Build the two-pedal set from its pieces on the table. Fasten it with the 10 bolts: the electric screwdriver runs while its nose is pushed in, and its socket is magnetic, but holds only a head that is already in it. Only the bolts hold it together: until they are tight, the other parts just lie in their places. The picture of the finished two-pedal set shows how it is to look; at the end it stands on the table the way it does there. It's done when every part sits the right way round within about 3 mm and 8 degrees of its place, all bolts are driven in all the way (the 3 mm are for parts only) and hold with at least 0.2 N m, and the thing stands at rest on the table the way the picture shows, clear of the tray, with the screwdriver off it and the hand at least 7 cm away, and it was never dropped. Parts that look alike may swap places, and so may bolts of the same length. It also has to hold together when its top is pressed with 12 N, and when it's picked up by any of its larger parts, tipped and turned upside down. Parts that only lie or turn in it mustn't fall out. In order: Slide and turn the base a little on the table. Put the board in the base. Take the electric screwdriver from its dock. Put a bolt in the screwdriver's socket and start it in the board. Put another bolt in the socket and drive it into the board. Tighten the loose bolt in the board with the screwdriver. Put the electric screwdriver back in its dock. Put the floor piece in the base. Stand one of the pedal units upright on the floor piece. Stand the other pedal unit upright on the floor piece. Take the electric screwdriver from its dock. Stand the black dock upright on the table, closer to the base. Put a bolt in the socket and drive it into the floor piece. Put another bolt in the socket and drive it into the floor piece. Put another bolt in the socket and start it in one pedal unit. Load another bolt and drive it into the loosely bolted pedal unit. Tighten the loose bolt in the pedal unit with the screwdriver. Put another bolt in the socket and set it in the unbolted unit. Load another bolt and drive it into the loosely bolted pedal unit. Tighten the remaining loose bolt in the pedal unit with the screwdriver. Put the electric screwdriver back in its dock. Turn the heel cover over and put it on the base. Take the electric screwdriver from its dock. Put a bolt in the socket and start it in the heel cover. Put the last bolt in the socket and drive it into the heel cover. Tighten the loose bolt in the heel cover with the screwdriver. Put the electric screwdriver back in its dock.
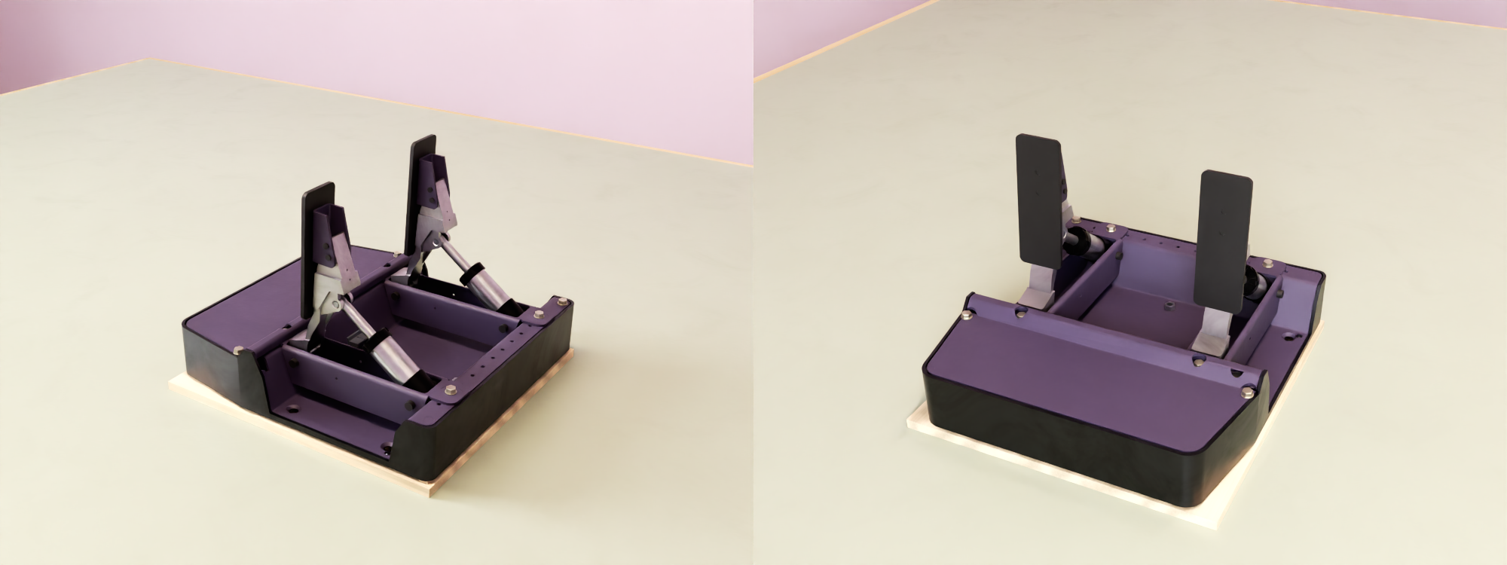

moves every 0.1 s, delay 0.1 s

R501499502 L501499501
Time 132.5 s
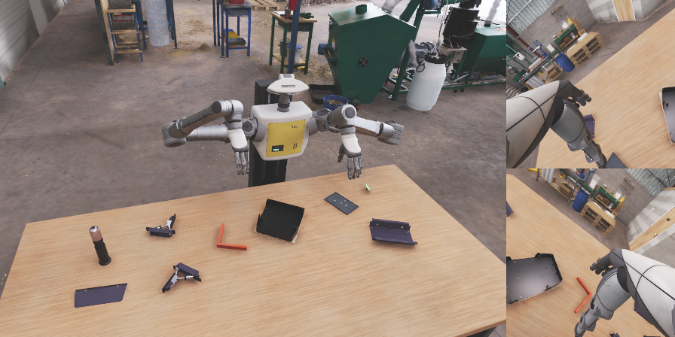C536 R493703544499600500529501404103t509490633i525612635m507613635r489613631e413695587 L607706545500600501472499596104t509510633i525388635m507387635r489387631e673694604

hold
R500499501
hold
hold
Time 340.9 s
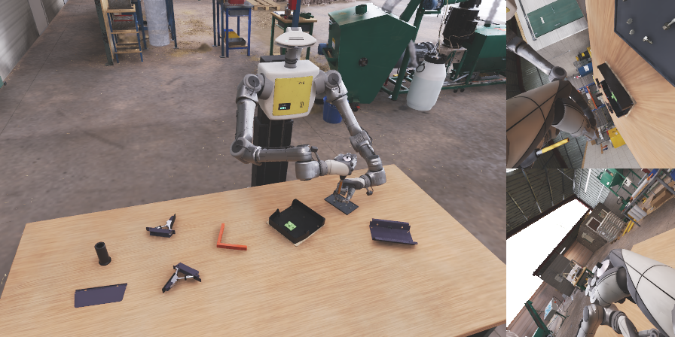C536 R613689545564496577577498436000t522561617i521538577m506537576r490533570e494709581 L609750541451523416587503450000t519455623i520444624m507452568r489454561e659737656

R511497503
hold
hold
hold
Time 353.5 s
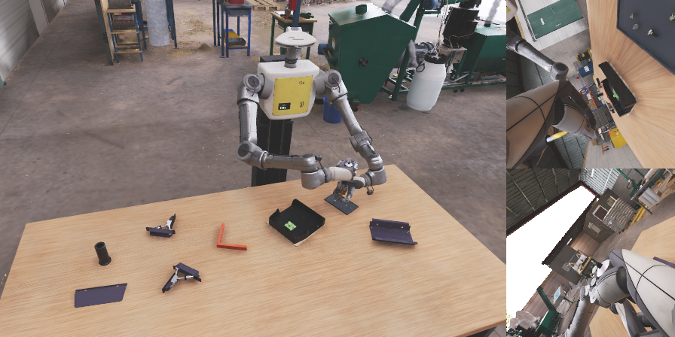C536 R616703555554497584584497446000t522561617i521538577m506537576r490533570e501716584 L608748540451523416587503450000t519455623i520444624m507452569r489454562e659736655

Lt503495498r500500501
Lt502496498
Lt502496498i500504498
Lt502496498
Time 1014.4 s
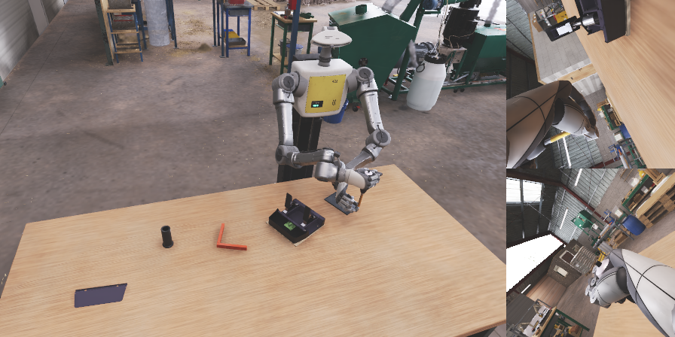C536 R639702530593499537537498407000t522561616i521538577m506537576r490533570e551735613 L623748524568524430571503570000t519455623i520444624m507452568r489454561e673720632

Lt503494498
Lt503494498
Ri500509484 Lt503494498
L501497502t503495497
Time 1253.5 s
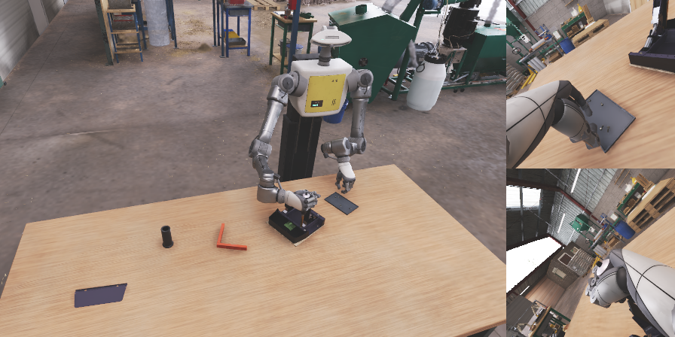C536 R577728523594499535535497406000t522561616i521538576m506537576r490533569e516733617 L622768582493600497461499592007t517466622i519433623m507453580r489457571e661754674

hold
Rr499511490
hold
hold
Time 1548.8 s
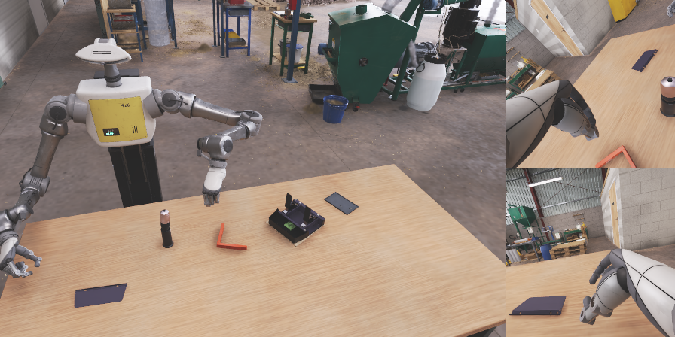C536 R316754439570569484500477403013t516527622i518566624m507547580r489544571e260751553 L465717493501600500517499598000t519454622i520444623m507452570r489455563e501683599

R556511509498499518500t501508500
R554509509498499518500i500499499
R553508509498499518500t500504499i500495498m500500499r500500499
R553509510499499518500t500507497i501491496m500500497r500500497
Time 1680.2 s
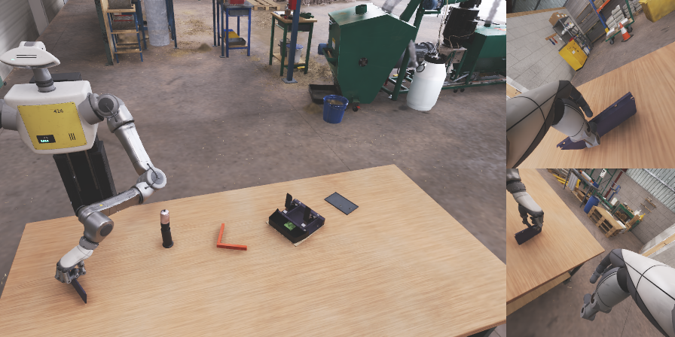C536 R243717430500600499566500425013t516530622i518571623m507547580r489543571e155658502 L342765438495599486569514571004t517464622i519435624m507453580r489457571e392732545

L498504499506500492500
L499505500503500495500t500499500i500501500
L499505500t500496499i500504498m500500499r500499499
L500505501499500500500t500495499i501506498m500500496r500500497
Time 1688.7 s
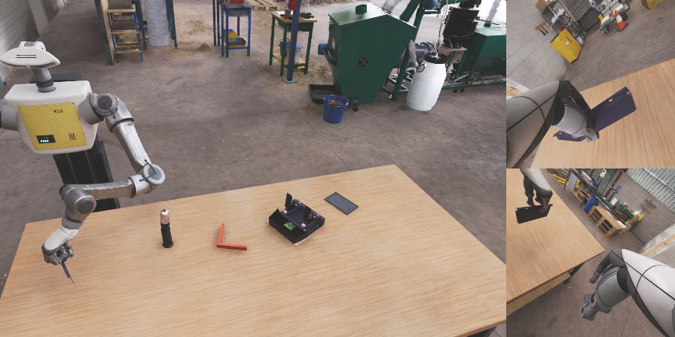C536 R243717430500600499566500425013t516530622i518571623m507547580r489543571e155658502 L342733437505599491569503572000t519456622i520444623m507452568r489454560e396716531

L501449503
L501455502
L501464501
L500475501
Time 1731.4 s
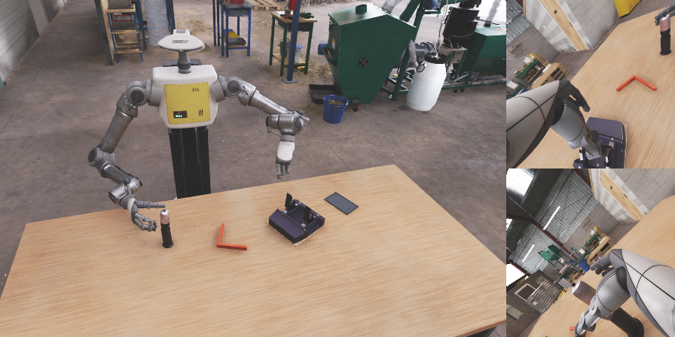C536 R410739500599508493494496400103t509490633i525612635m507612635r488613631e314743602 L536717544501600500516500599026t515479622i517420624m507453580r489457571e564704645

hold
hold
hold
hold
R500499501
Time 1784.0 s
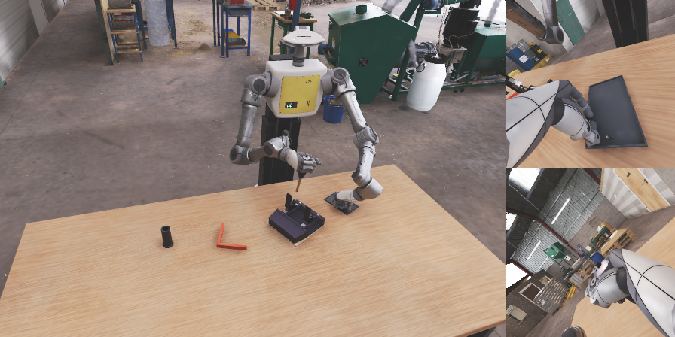C536 R577696537599507491491495401000t522561616i521537577m506537577r490533571e491747627 L620780559505600507587499451001t518462622i519437623m507453580r489457571e653714624

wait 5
Li499499501
hold
L501499501t500499500i500501501
Lt500497499i500502499
Lt501494498i501505498m500500497r500500497
L500499502t500501500i500500501m500500499r500500499
Lt500502501i500499501m499500501r500500501
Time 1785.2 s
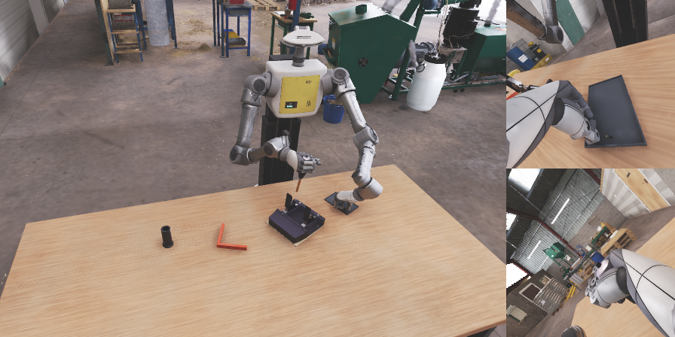C536 R577696537599507491491495401000t522561616i521537577m506537577r490533571e491747627 L620780559505600507587499452000t518458621i519440622m507453578r489457570e652714624

hold
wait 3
Lt500497499i500503499r500500499
Lt501494498i501505498m500500497r500500497
Lt501493498i501507497r500500497
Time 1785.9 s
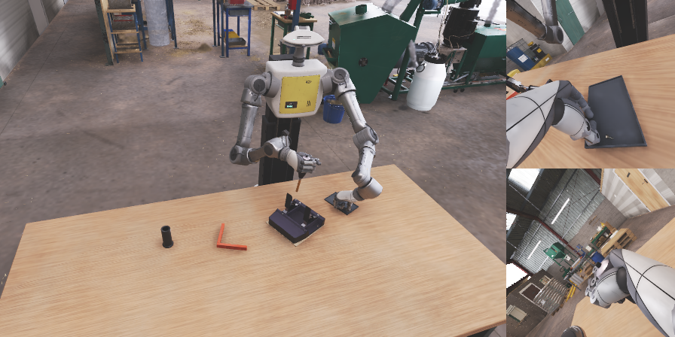C536 R577696537599507491491495401000t522561616i521537577m506537577r490533571e491747627 L620780559505600507587499452000t518460622i519438623m506453580r489457571e653714624

Rr499510485 Lt500494498i501506497m500500496r500500497
L500500502t500495499m500500497r500500497
Lt500496499i500504499m500500497r500500497
Rr500510485 L500499501t500495499m500500497r500500497
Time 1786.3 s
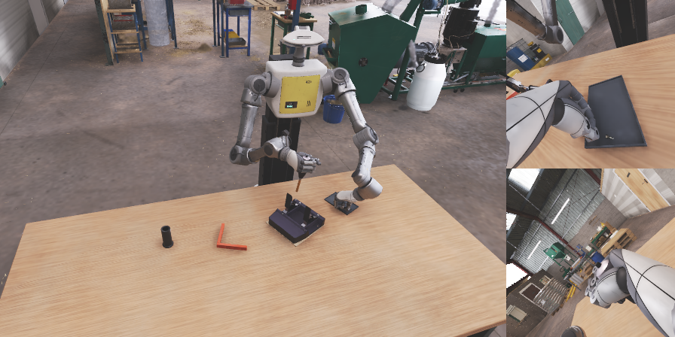C536 R577696537599507491491495401000t522561616i521537577m506537577r490533571e491747627 L620780560505600507587499452000t519455621i520443622m507453575r489457567e653714624

L500498501t500495498i501505498m500500497r500499497
Lt500494498i501505498m500500497r500499497
Lt500494498i501506498m500500497r500499497
Lt500494498m500499497r500499498
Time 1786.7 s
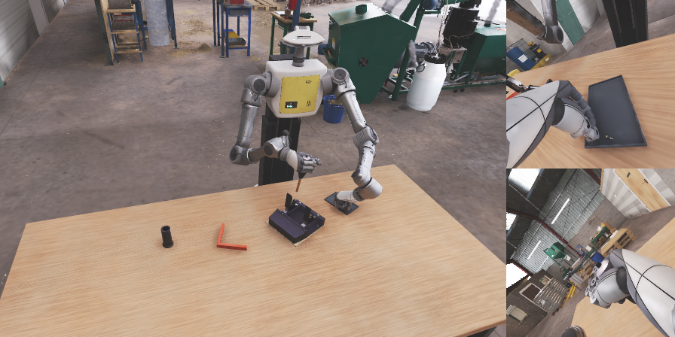C536 R577696537599507491491495401000t522561616i521537577m506537577r490533571e491747627 L620780559505600507587499452000t519455622i520443622m507453571r489456563e653714624

Lt500494497
Lt500494497m500499498r500498499e487508499
Lt500493497m500499499
Lt500493497
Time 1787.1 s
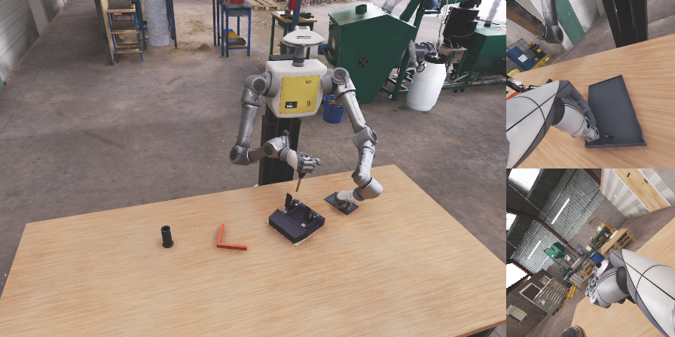C536 R577696537599507491491495401000t522561616i521537577m506537577r490533571e491748627 L620780559505600507587499452000t519456622i520444623m507452568r489454561e651715625

L500497502500500500500t500494497i501504497
Rr501510485 L500494502t500495498i501504498
L500490502t500495498
L500488502t500495498
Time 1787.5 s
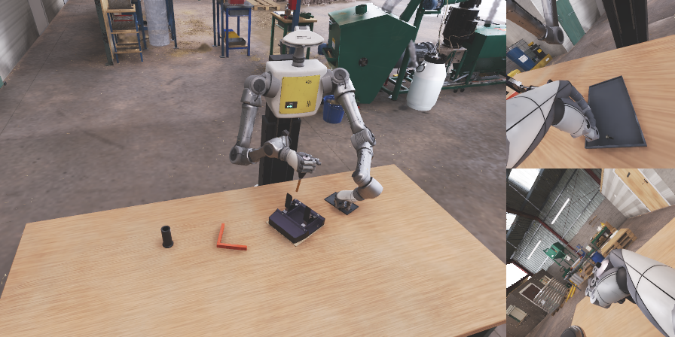C536 R577696537599507491491495401000t522561616i521537577m506537577r490533571e491748626 L620779560505600507587499452000t519455622i520443623m507451568r489453560e651717625

L500491502t500496498i500503498
Lt500496498
L500498501t500496498
Lt500496498
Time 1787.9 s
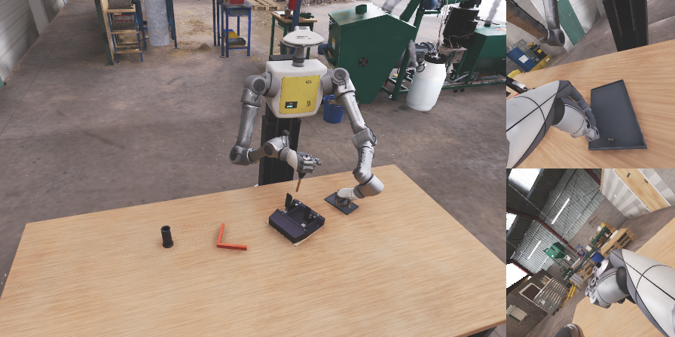C536 R577696537599507491491495401000t522561616i521537577m506537577r490533571e491748626 L620776560505600507587499452000t519455622i520443623m507451568r489453560e652716625

Rr500510485 Lt500496498
L500499502t500496498
Lt500496499
Lm500500501
hold
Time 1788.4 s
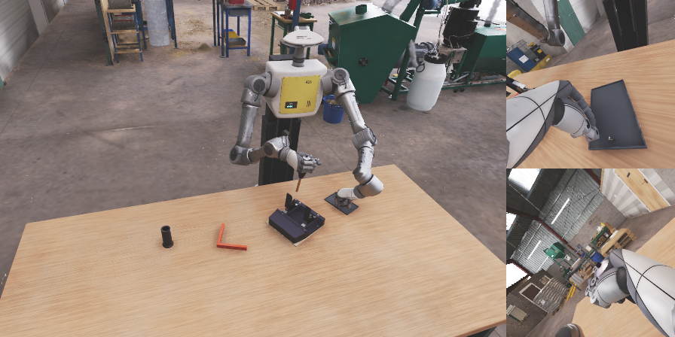C536 R577696537599507491491495401000t522561616i521537577m506537577r490533571e491748627 L620776560505600507587499452000t519455622i520443623m507451568r489453560e652716625

Lt500496498
Lt500496498
Lt500497498
L500496501t500496498
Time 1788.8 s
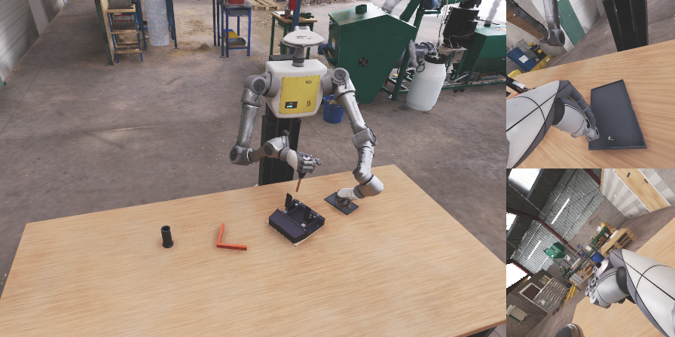C536 R577696537599507491491495401000t522561616i521537577m506537577r490533571e491748627 L620776560505600507587499452000t519455622i520443623m507452568r489453560e652716625

L499493500499500501500t500496498
R500498502 L499489498496500503500t500496499
L498485496494499505500t500496499
L497482493491499507500t500496498
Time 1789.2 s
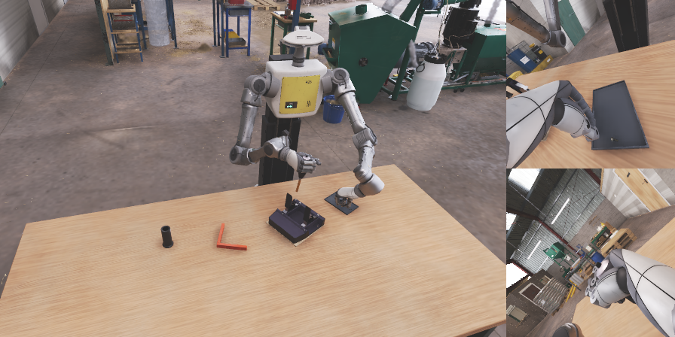C536 R577696537599507491491495401000t522561616i521537577m506537577r490533571e491748627 L620774559503600505587500452000t519455622i520443623m507452568r489453560e653716626

L496480490488500509500t500497498
L496480487486500510500t500497498
Rm501508483 L496480485485500511500t500496499
L496481486485500511500t500496498
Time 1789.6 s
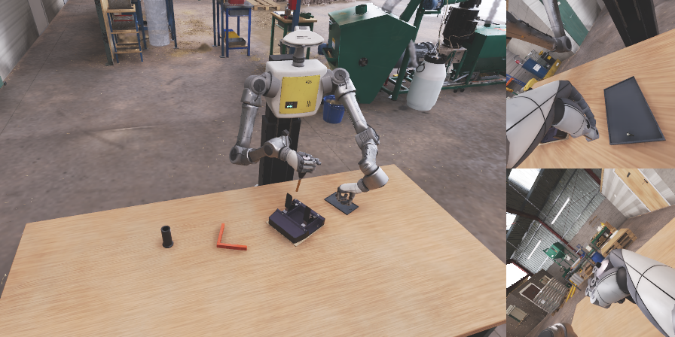C536 R577696537599507491491495401000t522561616i521537577m506537577r490533571e491748627 L618766553490599489588503452000t519455622i520443622m507452568r489453560e657718629

L495480486484501511500t500496498
L495480486484501511500t500496498
L495480486485501511500t500496498
L495481486485502511500t500496498
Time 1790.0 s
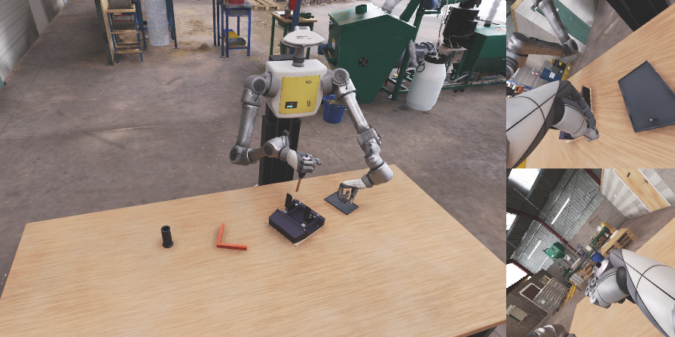C536 R577696537599507491491495401000t522561616i521537577m506537577r490533571e491748627 L615758546474591469586507450000t519455622i520443622m507452568r489453560e660720631

L495482486484502511500t500496498
R503497500 L495482486484502510500t500496498
R508494498500499500500 L495482487484502510500t499496498
R516489494500497500500 L496482486484503510500t499496498
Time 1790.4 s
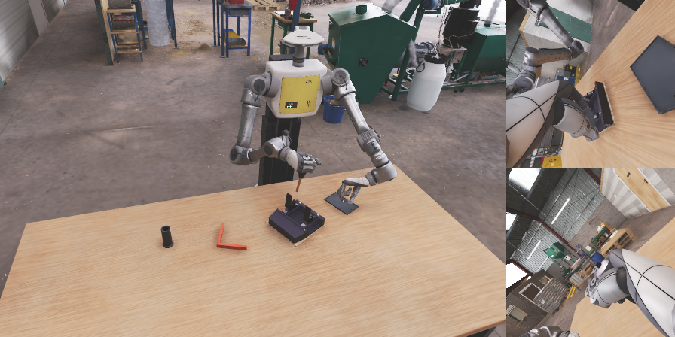C536 R577695537599507491491495401000t522561616i521537577m506537577r490533571e491748626 L612750539460578451583509446000t519455622i520443622m507452568r489453560e660721633

R524485490500495499500 L496484486484503510500t499496498
R531480487500494499500 L495483486484503510500t499496498
R536476486501493498500 L494483486484503510500t499496498
R538473486501493498500 L494482485484503509500t499496498
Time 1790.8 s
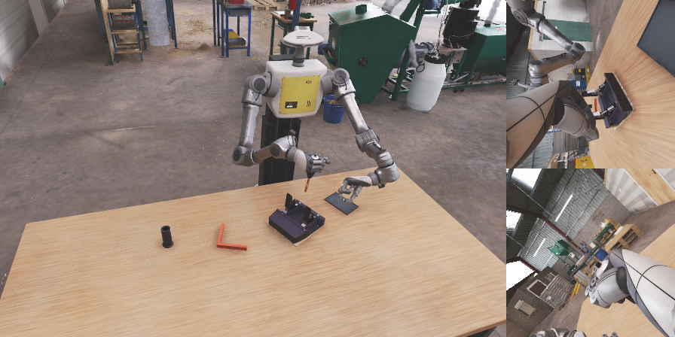C536 R588689531600504499499496400000t522561616i521537577m506537577r490533571e498740614 L609741531445555437579509439000t519455622i520443622m507452568r489453560e657721631

R538473485500493498500 L494482485484503509500t499496498
R539473484500493498500 L494482487485504508500t499496498
R540472483501493498500 L496484489487503507500t499496498
R537474484501494498500m500508483 L497488492490502505500t499496498
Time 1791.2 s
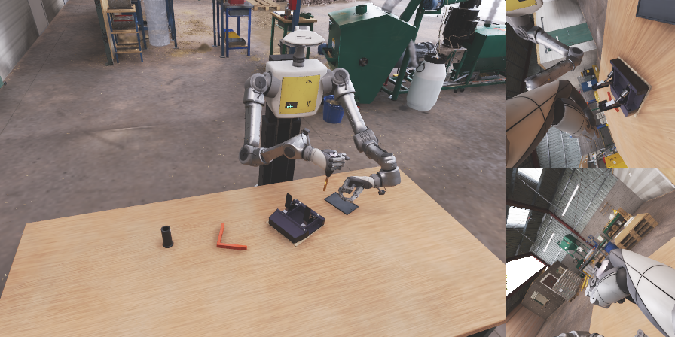C536 R605678524599500510510496401000t522561616i521538577m506537577r490533571e508728601 L606733525436533431575505434000t519455622i520443622m507452568r489453560e653718627

R533477487500495499500r499510485 L497492495493502503500t499496498
R524482491500496499500 L498495498496501502500t499496498
R515487494500498500500 Lt499496498
R507493497500499501500 Lt499496498
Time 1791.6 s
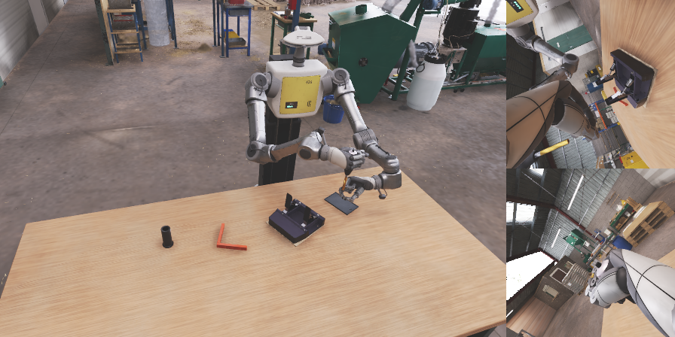C536 R617670518598496518518497402000t522561616i521537577m506537577r490533571e514718593 L605730522433523430573504432000t519455622i520443622m507452568r489453560e652716625

L499498502t499496498
R499498501 Lt499496498
Rr500510486 Lt499496498
Lt499496498
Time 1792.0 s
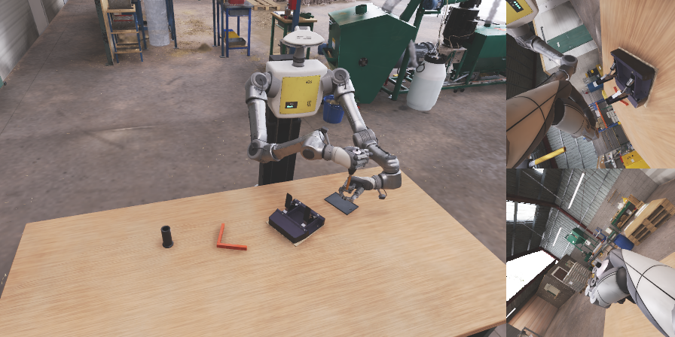C536 R618669517598497519519497402000t522561616i521537577m506537577r490533571e515717592 L605730522433523430573504432000t519455622i520443622m507452568r489453560e652717626

Lt499496498
Lt499496498
Lt499496498
Lt499496498
Lt499496498
Lt499496498
Rr501510486 Lt499496498
Lt499496498
Lt499496498
Lt499496498
Lt499496498i501503499
Lt499496498
Lt499496498
Lt499496498i500503499
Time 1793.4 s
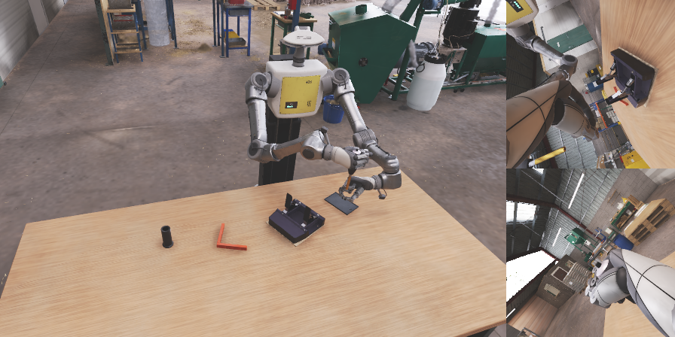C536 R618669517598497519519497402000t522561616i521538577m506537577r491533571e515717592 L605730522433523430573504432000t519455622i520443623m507451568r489453560e652717626

Lt499496498
Lt499496498
Lt499496498
Rr500510485 Lt499496498
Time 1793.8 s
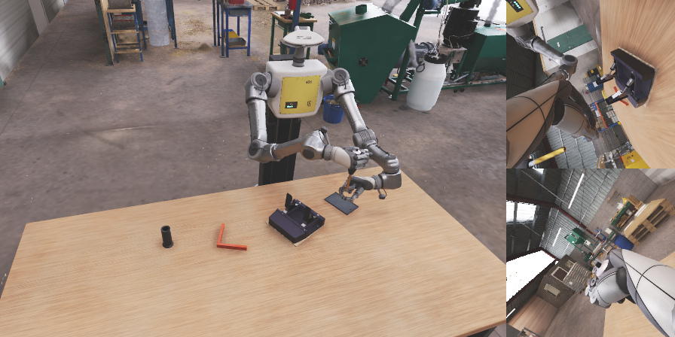C536 R618669517598497519519497402000t522561616i521538577m506537577r491533571e515717592 L605730522433523430573504432000t519456622i520443623m507451569r489453560e652717626

Lt499496498
Ri501512484 Lt499496498
Lt499496498
Lt499496498
Lt499496498
Lt499496498
Lt499496498
Lt499496498
Lt499496499
Rr499510486 Lt499496499
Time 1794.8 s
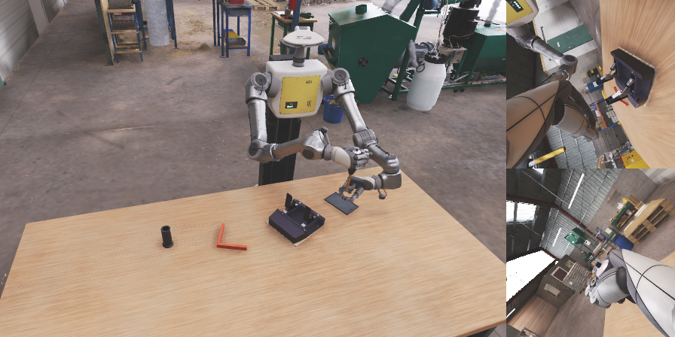C536 R618669517598497519519497402000t522561616i521537577m506537577r490533571e515717592 L605730522433523430573504432000t519455622i520443623m507451569r489453560e652717626

Lt499496498
Lt499496498
Lt499496498
Lt499496498
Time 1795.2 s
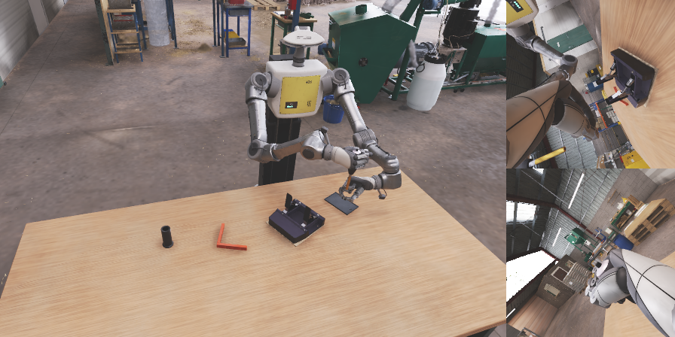C536 R618669517598497519519497402000t522561616i521537577m506537577r490533571e515717592 L605730522433523430573504432000t519455622i520443623m507451569r489453560e652717626

Lt499496498
Rr500510486 Lt499496498
Lt499496498
Lt499496498
Lt499496498
Lt499496498
Lt499496498
Lt499496498
R500500503 Lt499496498
R501503505 L500499502500499499500t499496498
R503508510 Lt499496498
R504513514500500500500m501508483r501510486 L500499502499499500500t498496498
R505517516i501512485 L499498502499499500500t498496498
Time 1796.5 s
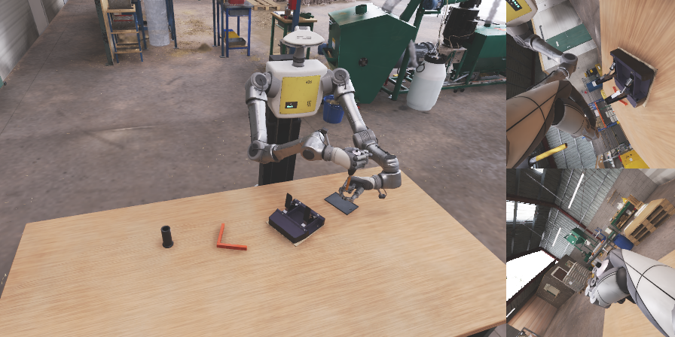C536 R619672520598497519518497402000t522561616i521537577m506537577r490533571e515719594 L605730522434524429574503432000t519455622i520443623m507451569r489453560e652717626

R505520517 Lt498496498
R504518515 L499499502500499500500t498496498
R502516511 Lt498496498
R500510506 Lt498496498
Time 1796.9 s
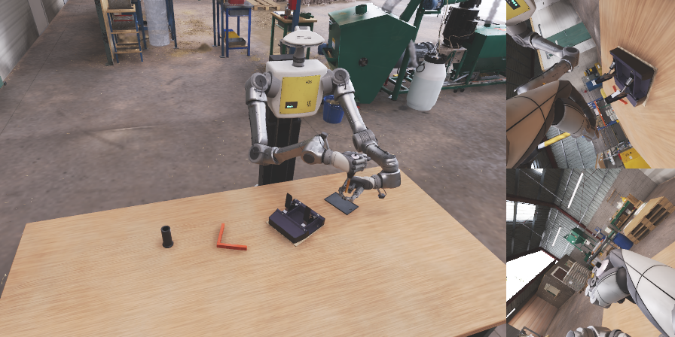C536 R621680525598496518518497402000t522561616i521538577m506537577r491533571e517727600 L605730522435524428575503433000t519455622i520443623m507451569r489453560e652718627

R499506503r500510486 Lt498496498
R499502502 Lt498496498
Rm500508483 Lt498496498
Lt498496498
